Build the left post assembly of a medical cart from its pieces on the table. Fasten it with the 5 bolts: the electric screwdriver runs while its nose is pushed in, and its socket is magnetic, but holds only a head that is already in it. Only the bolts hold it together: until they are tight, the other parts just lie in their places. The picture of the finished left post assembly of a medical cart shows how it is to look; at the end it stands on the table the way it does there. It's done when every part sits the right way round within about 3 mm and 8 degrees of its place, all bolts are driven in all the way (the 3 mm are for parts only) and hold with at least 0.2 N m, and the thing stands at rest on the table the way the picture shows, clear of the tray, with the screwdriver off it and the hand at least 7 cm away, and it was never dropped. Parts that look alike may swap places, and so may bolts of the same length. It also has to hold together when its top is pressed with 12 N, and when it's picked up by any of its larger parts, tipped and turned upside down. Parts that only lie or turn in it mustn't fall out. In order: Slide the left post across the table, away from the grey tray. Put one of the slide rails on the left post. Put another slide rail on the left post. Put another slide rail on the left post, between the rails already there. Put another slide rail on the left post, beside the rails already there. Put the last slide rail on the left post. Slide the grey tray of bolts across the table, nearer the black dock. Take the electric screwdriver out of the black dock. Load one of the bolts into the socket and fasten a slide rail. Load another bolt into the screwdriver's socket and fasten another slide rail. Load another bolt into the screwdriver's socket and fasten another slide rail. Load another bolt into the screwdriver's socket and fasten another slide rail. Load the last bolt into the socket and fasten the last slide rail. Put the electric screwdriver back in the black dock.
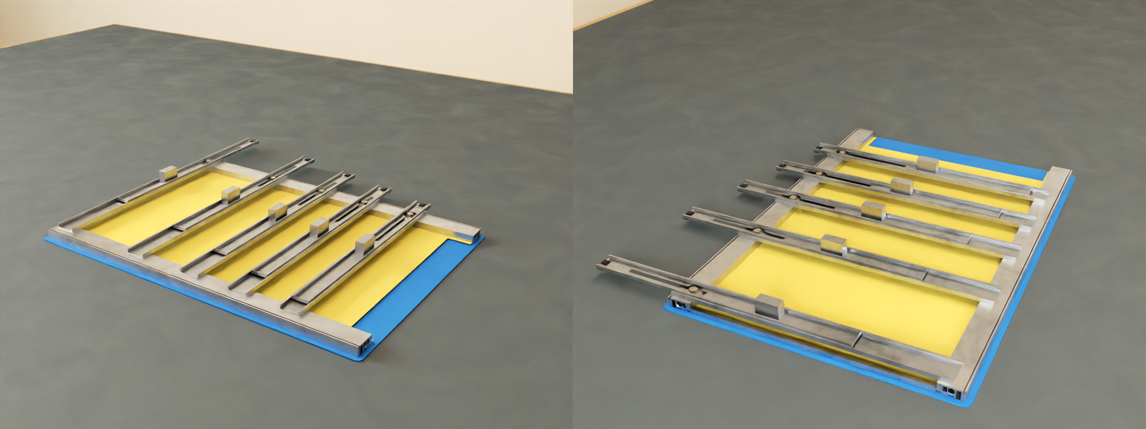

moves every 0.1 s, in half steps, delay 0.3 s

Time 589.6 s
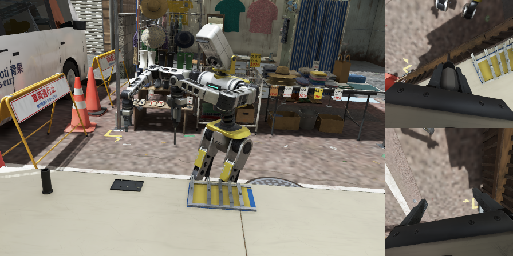C520 R402681733501600500505500400110e432599792 L484638662500600501575500433030e545597626

R505500470500494502500 L516500491500494500500 B521501575
R507500476 L514498492 B522502578
R507500484500498500500 L512498494500496498500 B522502579
R504498490500498500500 L508498496 B522502579
R502500496500498500500 B522501578
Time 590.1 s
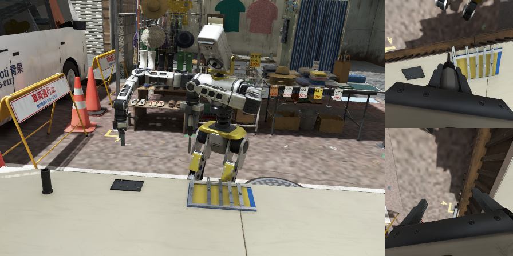C520 R405681676501600500537500407110e416600742 L506638636500600501592500461030e575597619

R500500502 B521501576
R496500506 L496498502500502500500 B520501572
R492498512500502500500 L492498504 B519502566
R487498518500506500500 L486498502500504500500 B517501559
R483500521500506500500 L482498501498506500500 B514501552
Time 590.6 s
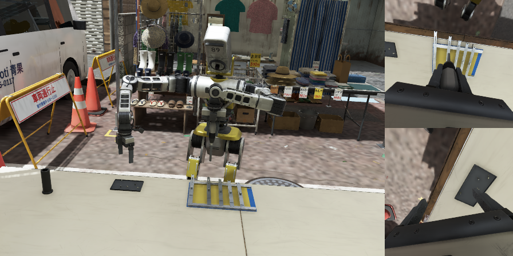C520 R424681626501600501564500423110e414600693 L532638618500600501600500491030e602597622

R479500525498506500500 L478498501498506500500 B512500544
R475500527498506500500 L476498501500506500500 B510500535
R471500527500508500500 L472498499500508500500 B507500525
R469500531500508500500 L470498501500510500500 B504500514
R469500535500508500500 L468496501500508500500
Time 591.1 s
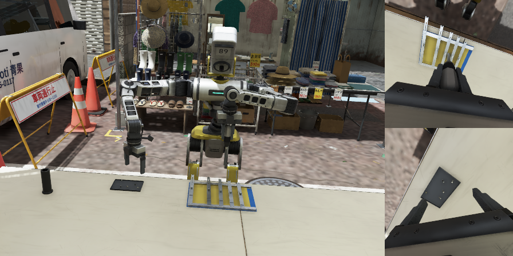C520 R437681604501600501573500432110e417600668 L545638610500600501600500505030e614597626

R469500533500508500500 L470498501500508500500
R477500523500508500500 L478498499498506500500
R490500512 L490498500
R498500504 L496498500500502502500
hold
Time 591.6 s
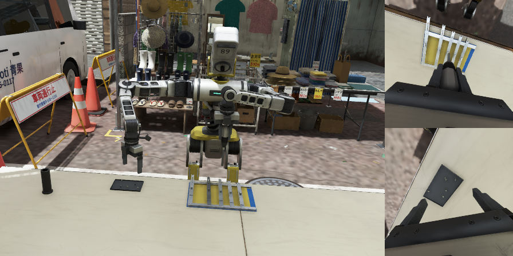C520 R431681608501600501570500428110e414600673 L540638609500600500600500499030e609597625

hold
R498500500
hold
hold
hold
hold
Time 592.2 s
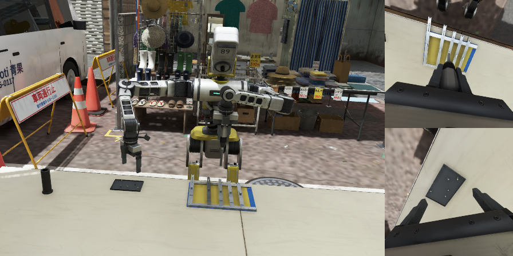C520 R431681609501600501569500428110e414600674 L539638609499600500600501498030e608597625

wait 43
R500500500500500500460
R500502500500506500500
R498504500500516500460
R496504502500530500460
R494506504500542500460
R492508506500554500484
R490510508500562500500
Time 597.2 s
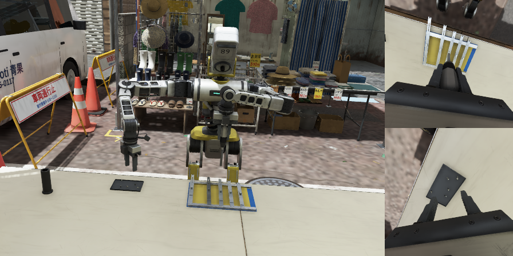C520 R431681609501600501563500422041e414601674 L539638609499600500600501498030e608597625

R490510508500566500500
R490510508500568500500
R488510506500570500500
R488510506500570500500
R488510506500568500500e500496502
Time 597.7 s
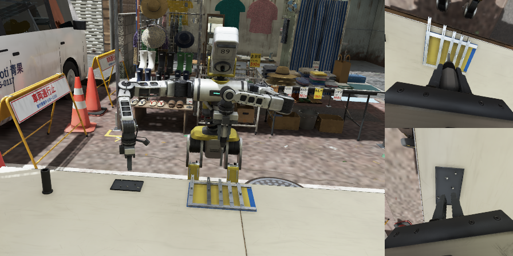C520 R428684611501600501513501401013e413602675 L539638609499600500600501498030e608597625

R488512506500568502500
R490512506500568502500
R490510508500568500500
R490508506498568500500
R490510506500570500500
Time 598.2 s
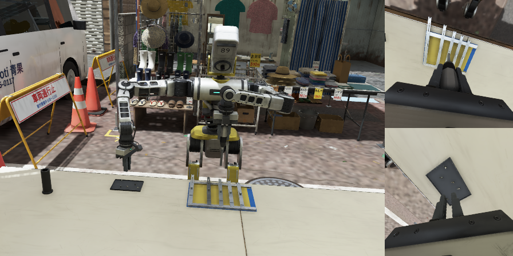C520 R425687612500600501450501414013e413602676 L539638609499600500600501498030e609596625

R488512506500570500500
R490512506500568500500
R490512508500566500500
R492512508500566500500
R492516504500556500500
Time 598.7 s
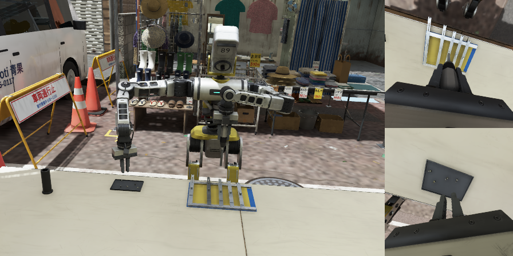C520 R422690614500600501408501462013e413603677 L539638609499600500600501498030e609596625

R494522502500544500500e502498492
R498524502500530500500
R498524502500518500500
R498522502500508500500
R500514500
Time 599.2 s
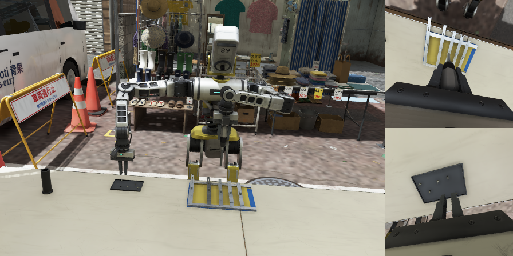C520 R420694615501600501401501512013e413604676 L539638609499600500600501498030e609596625

R500506500
hold
hold
R500500500
hold
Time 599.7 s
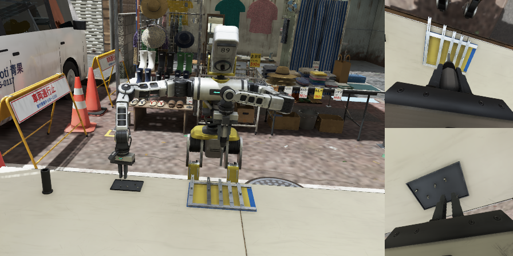C520 R420698615501600501402500518013e413605675 L539638609499600500600501498030e609596625

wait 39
R500500498500500500503
R500502496500498500500
R500506492500496500493
R498510486500492500500
R499512482500490500500
R497514480500490500500
R497516480500490500500
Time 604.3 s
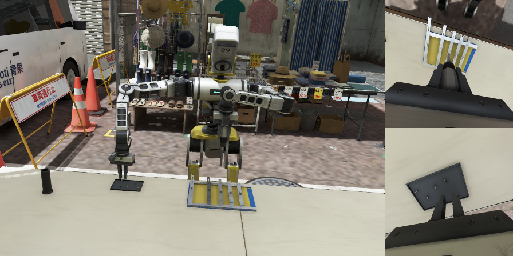C520 R420699614501600501401501516008e414606673 L539638609499600500600501498030e609596625

R496518486498492502500
R498516490
R500512496500498500500
R500508498
R498506500
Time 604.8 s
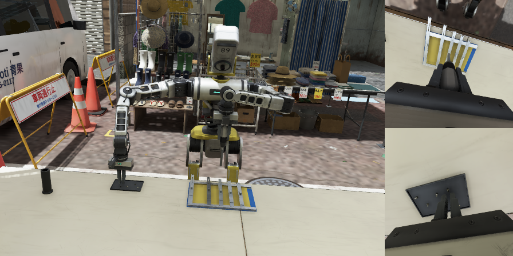C520 R419704609500600500400500507008e417608668 L539638609499600500600501498030e609596625

R498504500
hold
hold
hold
hold
